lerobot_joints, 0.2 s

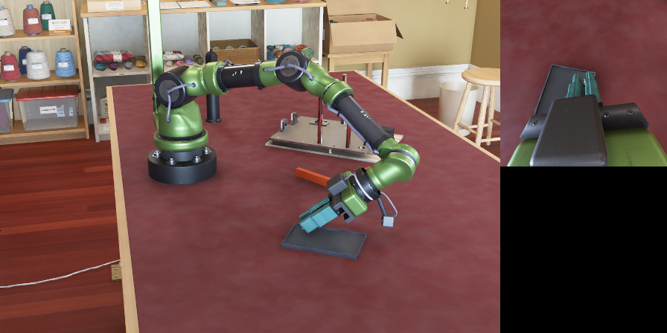R joints 37 73 -31 53 -136 -127 -4, 204 -386 23, -74 27 -61, 25 96 12, 10. Camera -162 -1522 617, 20 91 -37, 98 -22 -1
{"j1.pos": 37.2, "j2.pos": 73.0, "j3.pos": -31.2, "j4.pos": 52.8, "j5.pos": -135.6, "j6.pos": -126.6, "j7.pos": -3.5, "grip.pos": 11}

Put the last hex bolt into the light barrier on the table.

{"j1.pos": 37.2, "j2.pos": 73.0, "j3.pos": -31.2, "j4.pos": 52.8, "j5.pos": -135.6, "j6.pos": -126.5, "j7.pos": -3.6, "grip.pos": 10}
